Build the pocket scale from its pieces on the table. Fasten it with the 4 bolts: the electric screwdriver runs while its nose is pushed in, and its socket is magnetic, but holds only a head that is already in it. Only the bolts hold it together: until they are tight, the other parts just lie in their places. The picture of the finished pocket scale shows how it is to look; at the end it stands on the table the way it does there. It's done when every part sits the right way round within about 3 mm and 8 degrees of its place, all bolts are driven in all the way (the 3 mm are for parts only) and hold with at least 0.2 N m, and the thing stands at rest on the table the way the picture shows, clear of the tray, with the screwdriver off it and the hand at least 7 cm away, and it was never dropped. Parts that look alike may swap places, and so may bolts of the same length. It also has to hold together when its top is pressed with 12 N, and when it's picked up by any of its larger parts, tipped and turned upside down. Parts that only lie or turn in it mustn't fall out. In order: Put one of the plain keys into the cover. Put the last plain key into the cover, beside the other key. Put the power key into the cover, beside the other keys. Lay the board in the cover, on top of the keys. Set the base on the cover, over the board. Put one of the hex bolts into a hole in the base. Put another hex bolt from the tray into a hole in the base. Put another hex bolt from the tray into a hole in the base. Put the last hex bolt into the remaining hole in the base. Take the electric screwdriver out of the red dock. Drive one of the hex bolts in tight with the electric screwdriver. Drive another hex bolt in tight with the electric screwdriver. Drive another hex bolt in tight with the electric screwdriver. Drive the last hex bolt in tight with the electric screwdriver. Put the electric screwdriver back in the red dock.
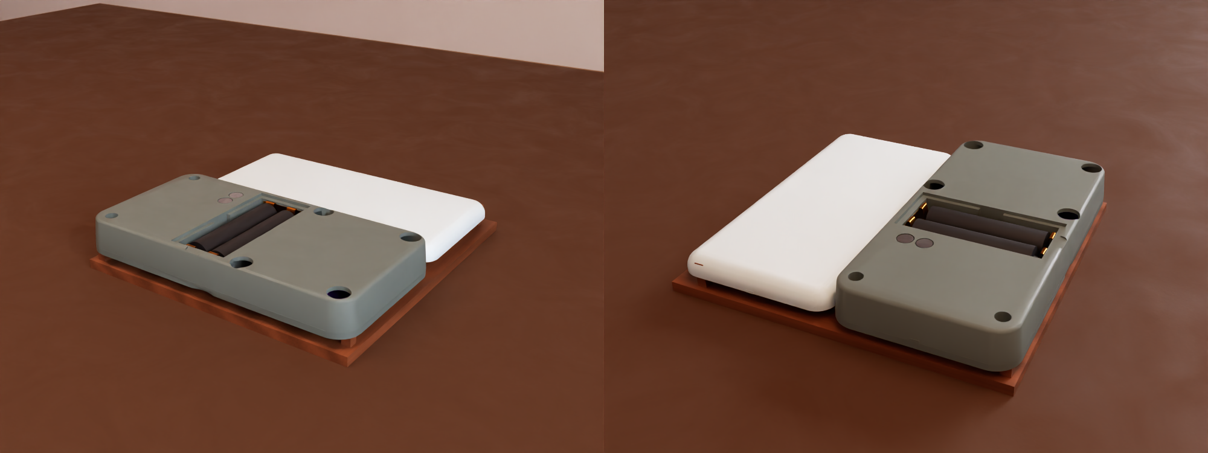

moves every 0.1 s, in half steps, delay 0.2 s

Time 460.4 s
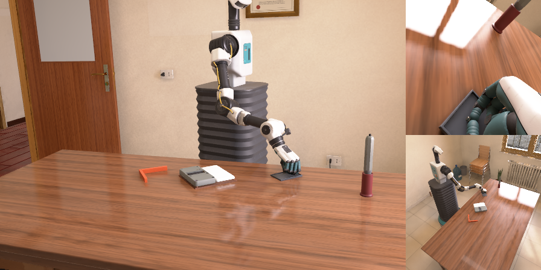C514 R588664691500600499565500424000t518539606i520552608m507544566r490542558l479541553e525601772

R502482502
R500484502
hold
hold
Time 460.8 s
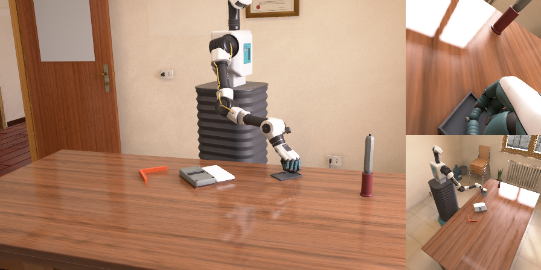C514 R588662691500600499565500424000t518539606i519552608m507544566r490542558l479541553e525601772

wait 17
Rt501503499
hold
hold
hold
hold
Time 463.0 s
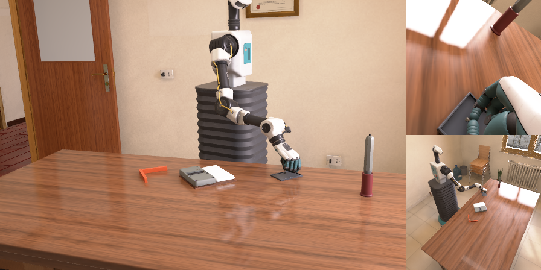C514 R588662691500600499565500424000t518539606i519552608m507544566r490542558l479541553e525601772

Rt500503499
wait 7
Ri500496497
hold
Ri501496497
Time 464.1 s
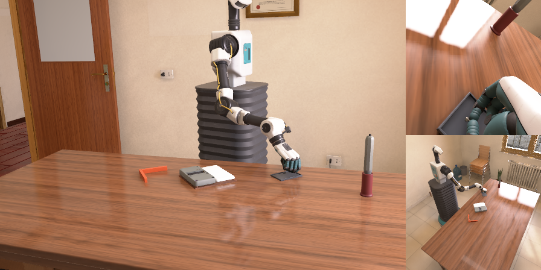C514 R588662691500600499565500424000t518539606i519552608m507544566r490542558l479541553e525601772

R499490504
R499466504
R497442504
R489434505500492500500
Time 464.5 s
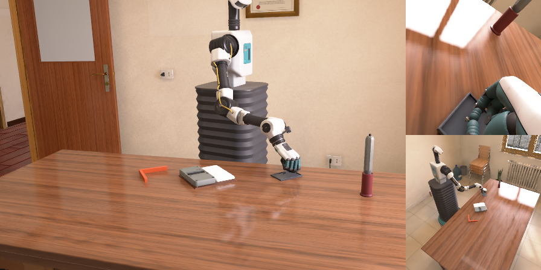C514 R588661691500600499565500424000t518539607i519552608m507544566r490542558l479541553e524601772

R477442505500482500500
R465464505500472500500
R459484505500466500500
R457494506500464500500
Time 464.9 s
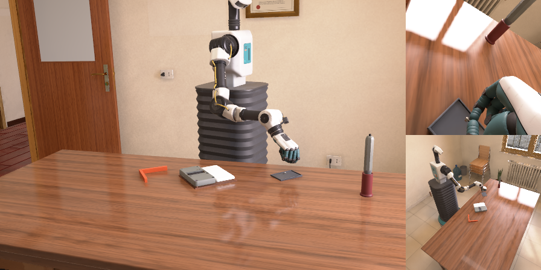C514 R586650691500600499570499428000t518539607i519552608m507544566r490542558l479541553e517599770

R458496509502464498500
R457496508502464498500
R457494506500464500500
R457494506500464500500
